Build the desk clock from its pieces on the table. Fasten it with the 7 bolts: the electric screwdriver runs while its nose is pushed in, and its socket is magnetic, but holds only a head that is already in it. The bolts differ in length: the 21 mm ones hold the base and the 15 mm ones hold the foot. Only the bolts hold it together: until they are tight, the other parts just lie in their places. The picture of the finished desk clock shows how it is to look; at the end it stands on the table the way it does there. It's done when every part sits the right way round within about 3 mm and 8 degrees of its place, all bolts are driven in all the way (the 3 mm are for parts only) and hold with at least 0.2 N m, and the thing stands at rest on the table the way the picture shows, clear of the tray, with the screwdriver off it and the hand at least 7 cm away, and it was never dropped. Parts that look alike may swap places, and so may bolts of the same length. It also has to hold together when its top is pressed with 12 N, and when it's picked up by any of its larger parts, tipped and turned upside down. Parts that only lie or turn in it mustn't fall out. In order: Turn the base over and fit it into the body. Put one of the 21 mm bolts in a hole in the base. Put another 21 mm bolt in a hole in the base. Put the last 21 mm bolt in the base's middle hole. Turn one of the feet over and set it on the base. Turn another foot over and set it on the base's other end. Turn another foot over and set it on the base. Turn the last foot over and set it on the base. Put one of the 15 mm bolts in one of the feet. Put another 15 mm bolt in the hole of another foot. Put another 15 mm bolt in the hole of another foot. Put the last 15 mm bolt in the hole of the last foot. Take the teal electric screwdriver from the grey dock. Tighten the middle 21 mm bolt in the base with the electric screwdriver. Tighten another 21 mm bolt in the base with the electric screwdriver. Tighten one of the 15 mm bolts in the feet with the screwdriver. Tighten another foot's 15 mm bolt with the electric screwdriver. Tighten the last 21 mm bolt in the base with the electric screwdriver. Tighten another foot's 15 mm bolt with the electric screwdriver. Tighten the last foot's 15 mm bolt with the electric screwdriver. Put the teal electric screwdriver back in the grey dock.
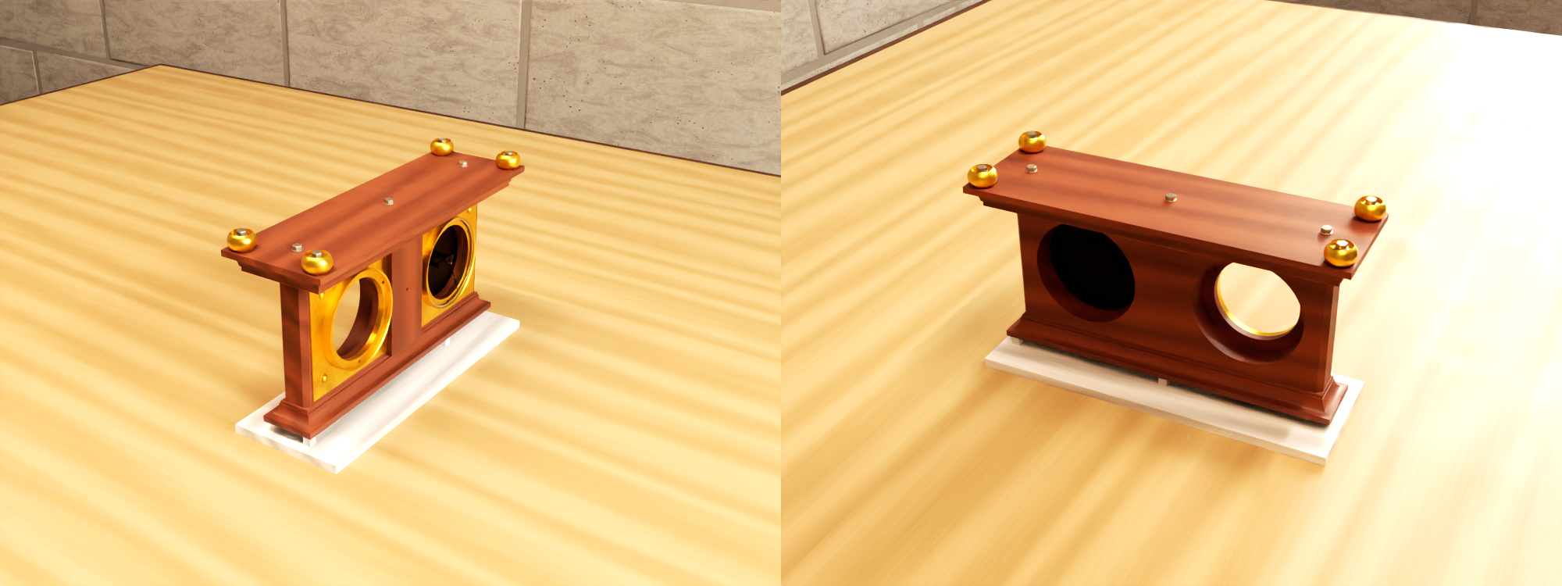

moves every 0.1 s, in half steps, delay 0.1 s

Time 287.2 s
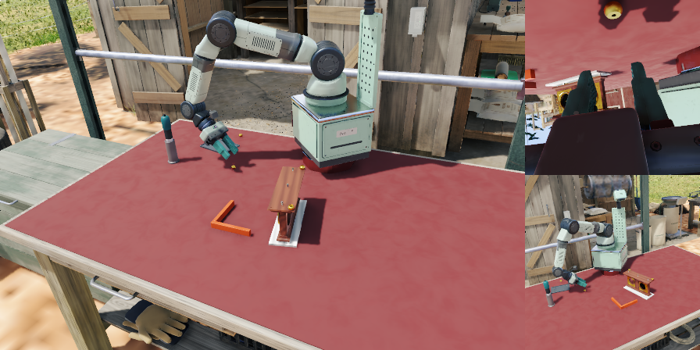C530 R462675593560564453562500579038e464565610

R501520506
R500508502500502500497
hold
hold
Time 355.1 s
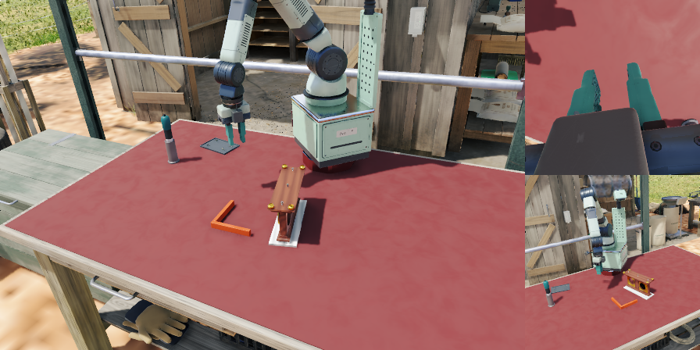C530 R469646562500600502408500461030e501519592

R439500592502486501504
R445500599500488502500
R450500602500488502500
R455500607502486501500
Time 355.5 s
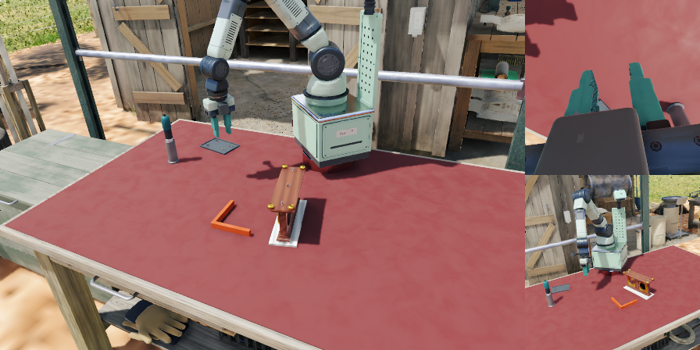C530 R456646582499600502413501452034e497521605

R463504605502486501500
R469512606502488501500
R476524600502488501503
R485540592500488502500
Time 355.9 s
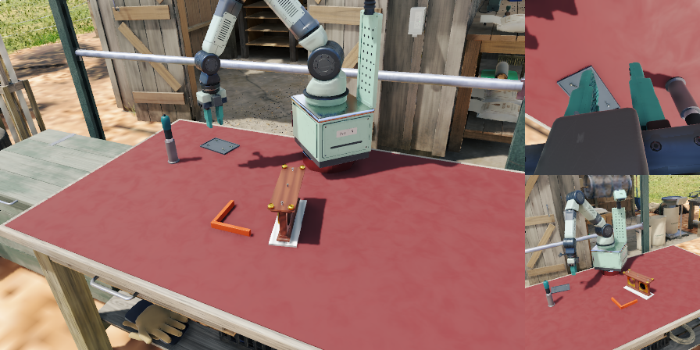C530 R448647604498600503418500443034e495523619

R490556580500490500500
R495574573500492500497
R497584566502494501500
R500588564502494501500
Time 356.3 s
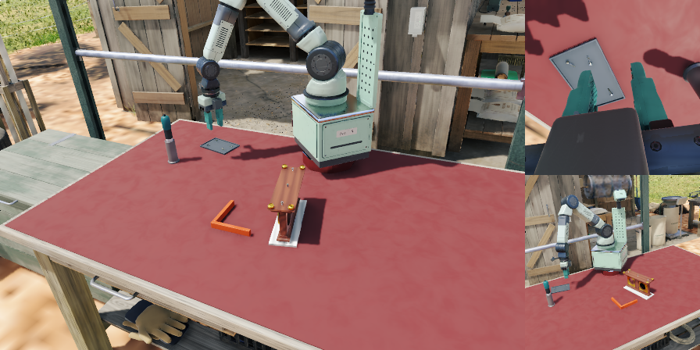C530 R445659622498600503422500437037e489531630

R503584557500494502500
R504576552500494502500
R504566542
R501552531500496500500
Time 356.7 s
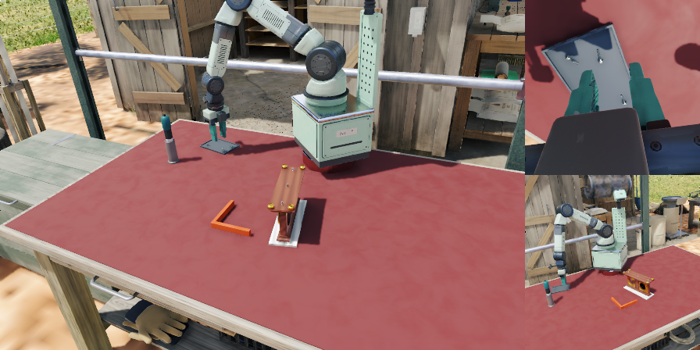C530 R446677635497600504425500434034e481544637

R501536520
R500520510
R499508502
R500502498
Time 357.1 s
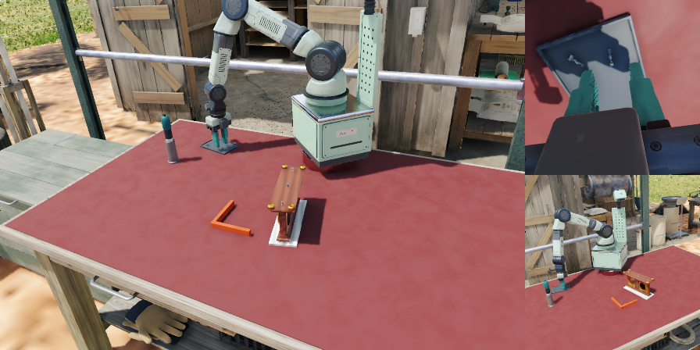C530 R446685639497600503426500432034e478551640

hold
hold
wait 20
R500502500500500500497
R498506500500498500500
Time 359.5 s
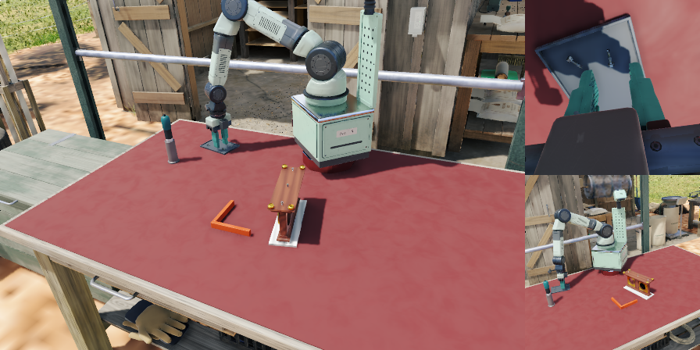C530 R446685639497600504426500432034e478551639

R498508500500496500497
R500510502500494500497
R500510502
R500510500502498501497
